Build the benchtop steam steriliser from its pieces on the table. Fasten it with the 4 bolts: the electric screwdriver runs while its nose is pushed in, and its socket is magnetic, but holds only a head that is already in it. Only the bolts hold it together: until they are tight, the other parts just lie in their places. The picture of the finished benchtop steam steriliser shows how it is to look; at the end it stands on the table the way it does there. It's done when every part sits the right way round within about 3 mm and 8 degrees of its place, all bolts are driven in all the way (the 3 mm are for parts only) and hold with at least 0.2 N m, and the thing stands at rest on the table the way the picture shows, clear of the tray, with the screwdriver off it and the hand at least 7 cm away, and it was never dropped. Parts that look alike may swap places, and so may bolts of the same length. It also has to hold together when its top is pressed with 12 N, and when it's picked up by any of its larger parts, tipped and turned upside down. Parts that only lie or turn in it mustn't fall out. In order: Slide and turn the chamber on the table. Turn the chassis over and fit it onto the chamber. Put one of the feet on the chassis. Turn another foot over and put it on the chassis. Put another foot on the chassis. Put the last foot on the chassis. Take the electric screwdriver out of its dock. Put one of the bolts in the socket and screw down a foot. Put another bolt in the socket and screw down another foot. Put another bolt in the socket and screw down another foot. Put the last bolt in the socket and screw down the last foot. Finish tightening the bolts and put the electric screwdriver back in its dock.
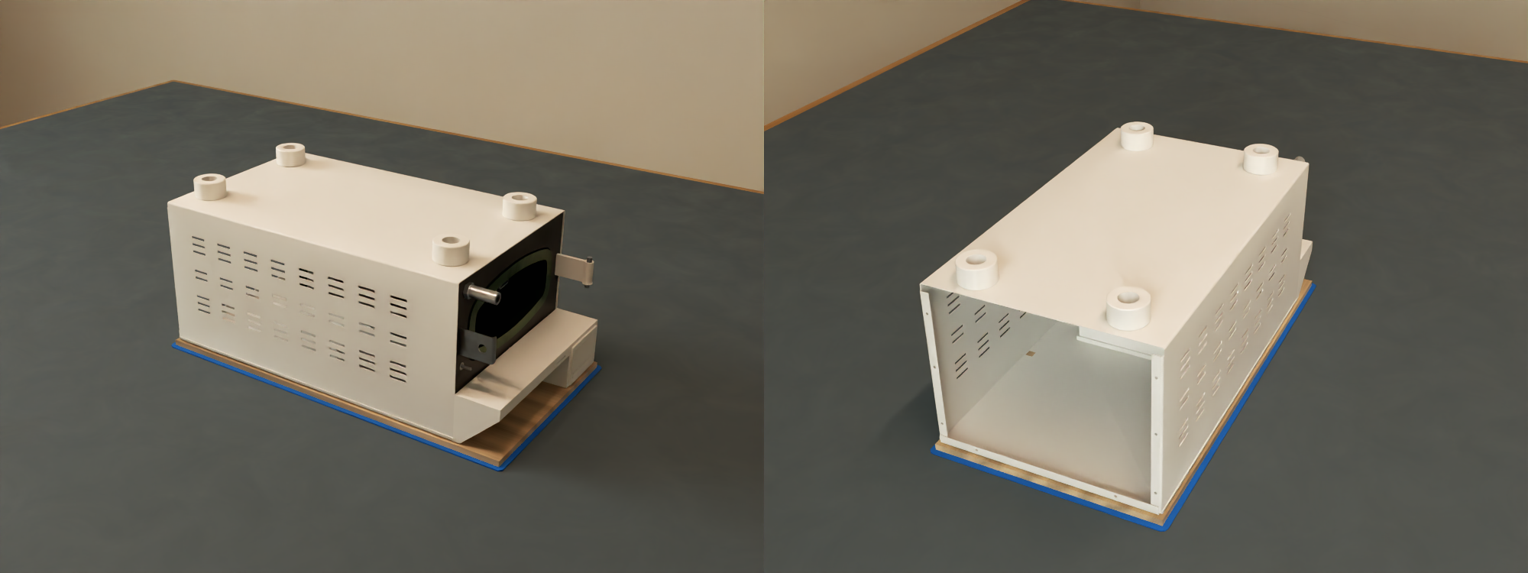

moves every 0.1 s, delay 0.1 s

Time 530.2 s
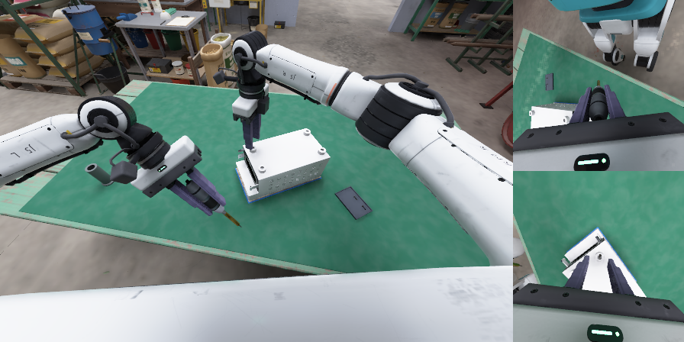C554 R499603354501600500541500591045e556542307 L477599293551583479419539456030e381551266

hold
hold
hold
hold
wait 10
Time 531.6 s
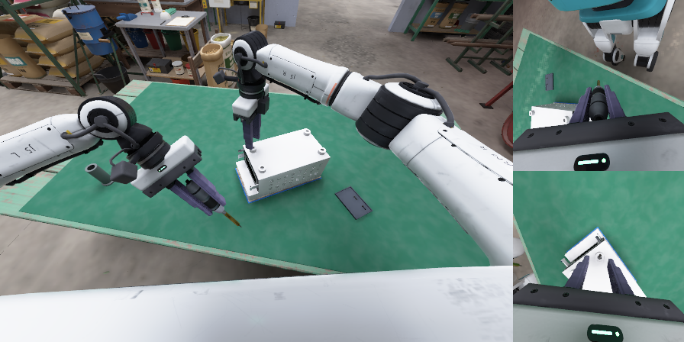C554 R499603354501600500541500591045e556542307 L477599293551583479419539456030e381551266

hold
hold
hold
hold
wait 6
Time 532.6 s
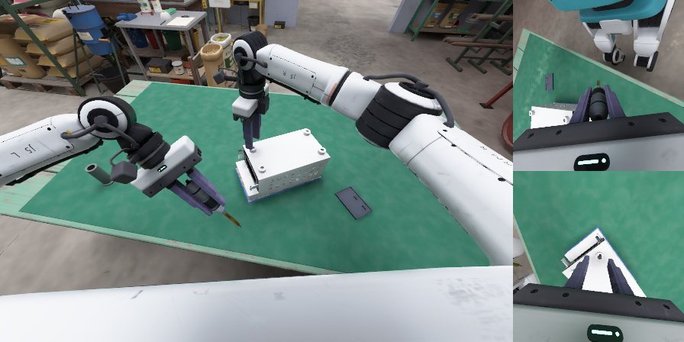C554 R499603354501600500541500591045e556542307 L477599293551583479419539456030e381551266

hold
hold
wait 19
R500501500
R500506501
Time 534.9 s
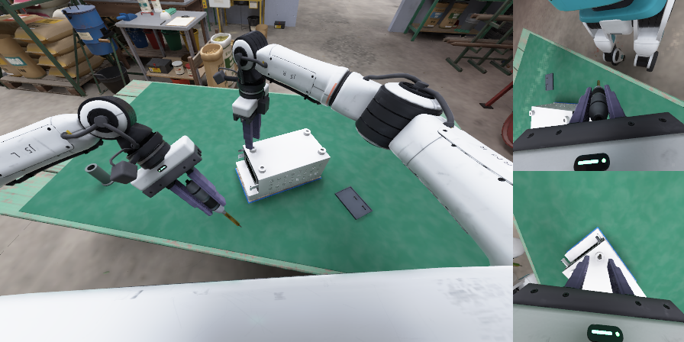C554 R499603354501600500541500591045e556542307 L477599293551583479419539456030e381551266

R500512502
R499514503500499501500
R499514502
R500513500500500500500
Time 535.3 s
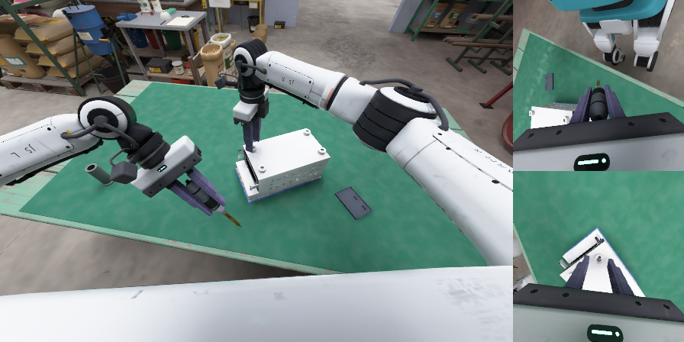C554 R498608355500600500541500591045e556544307 L477599293551583479419539456030e381551266

R500510500
R500505500
hold
hold
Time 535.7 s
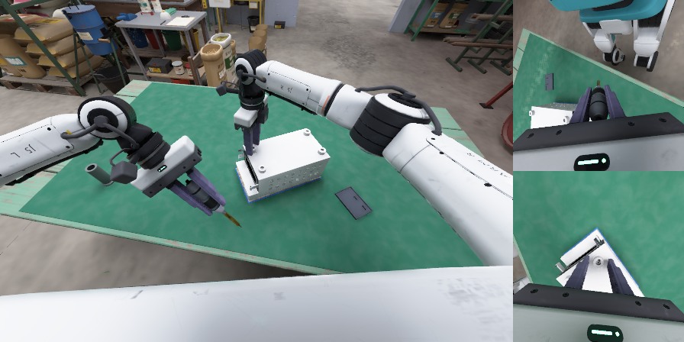C554 R498612355500600500541500591045e555546306 L477599293551583479419539456030e381551266

R500500500
hold
hold
R500500500500500500460
R500500500500500500460
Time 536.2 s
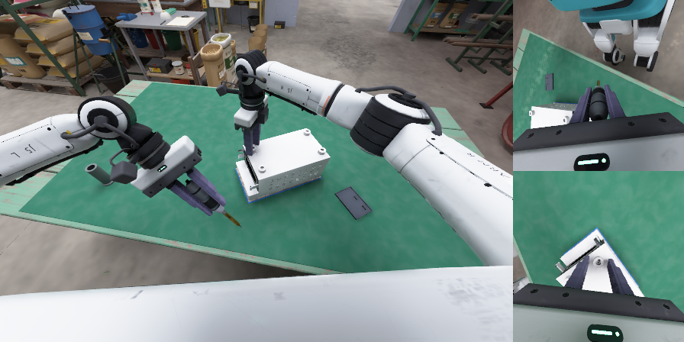C554 R498612355500600500541500591045e555546306 L477599293551583479419539456030e381551266

R500500500500500500460
R500500500500500500468
hold
hold
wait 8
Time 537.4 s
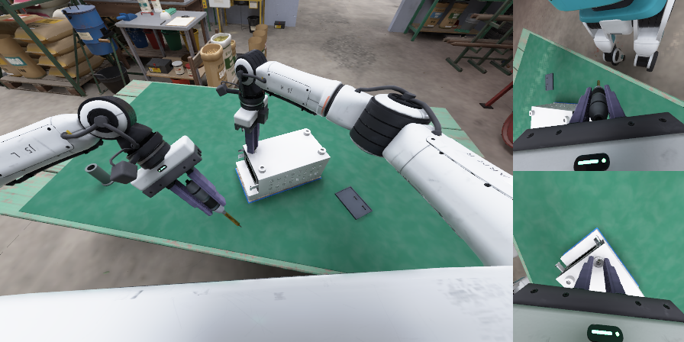C554 R498612355500600500541500591024e555546306 L477599293551583479419539456030e381551266

hold
hold
hold
hold
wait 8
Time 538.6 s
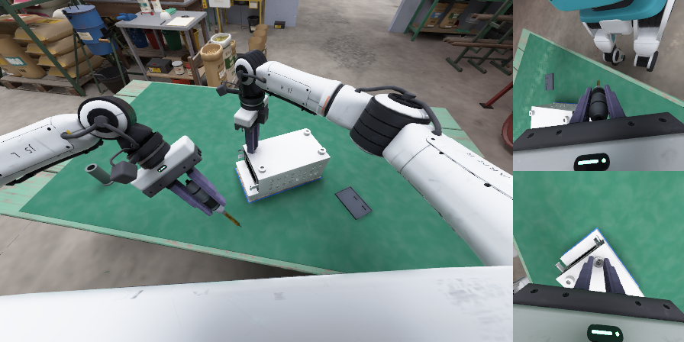C554 R498612355500600500541500591024e555546306 L477599293551583479419539456030e381551266

hold
R500499500
R499498502
R498498503
R497499504
R498499505
